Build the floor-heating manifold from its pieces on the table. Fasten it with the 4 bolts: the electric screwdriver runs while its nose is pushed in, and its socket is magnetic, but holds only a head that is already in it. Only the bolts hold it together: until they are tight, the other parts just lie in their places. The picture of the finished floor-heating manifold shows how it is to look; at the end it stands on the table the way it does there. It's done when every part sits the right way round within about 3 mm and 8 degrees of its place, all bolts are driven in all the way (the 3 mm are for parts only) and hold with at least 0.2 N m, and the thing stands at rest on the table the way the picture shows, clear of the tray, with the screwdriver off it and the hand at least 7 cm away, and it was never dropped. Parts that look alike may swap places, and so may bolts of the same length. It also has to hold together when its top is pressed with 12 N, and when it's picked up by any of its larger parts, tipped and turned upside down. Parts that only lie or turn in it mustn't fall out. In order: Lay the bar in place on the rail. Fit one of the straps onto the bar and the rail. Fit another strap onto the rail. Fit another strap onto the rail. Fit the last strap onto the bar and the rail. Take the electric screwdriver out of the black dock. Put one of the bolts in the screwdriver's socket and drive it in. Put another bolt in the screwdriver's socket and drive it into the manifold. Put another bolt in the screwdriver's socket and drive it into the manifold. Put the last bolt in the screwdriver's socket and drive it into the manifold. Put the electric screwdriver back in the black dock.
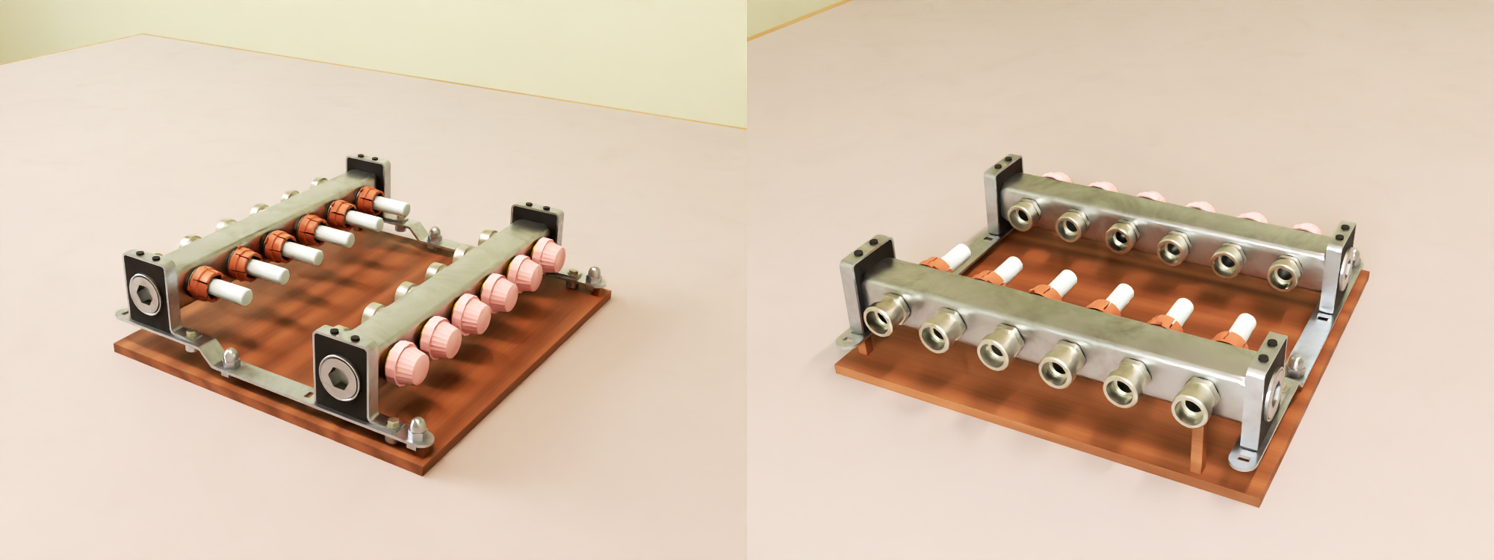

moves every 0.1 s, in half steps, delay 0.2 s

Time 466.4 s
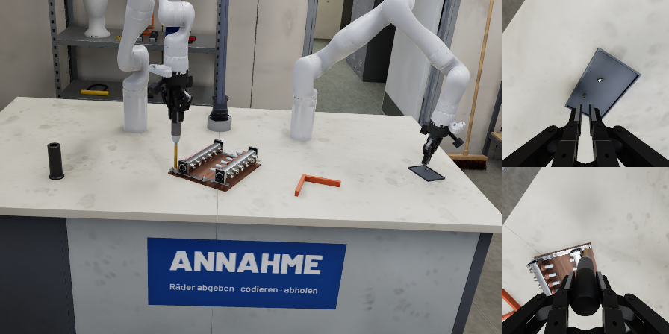C525 R449653656501600501427500568031e420535718 L670693696489599508439500421011e624562711

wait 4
R501500499
R503500497
hold
R503500497
hold
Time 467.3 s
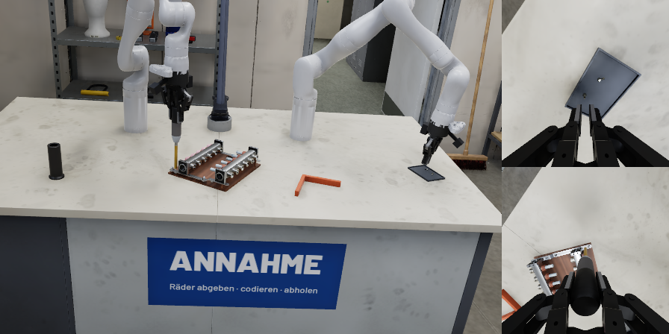C525 R449653655501600501427500568031e420535718 L670693696489599508439500421011e624562711

R503496497
hold
hold
R499498501
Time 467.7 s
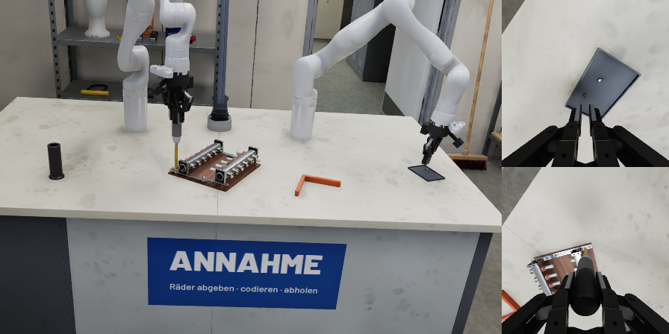C525 R449653655500600501427499568031e421536717 L670693696490599508439500421011e624562711

R497500503
hold
hold
hold
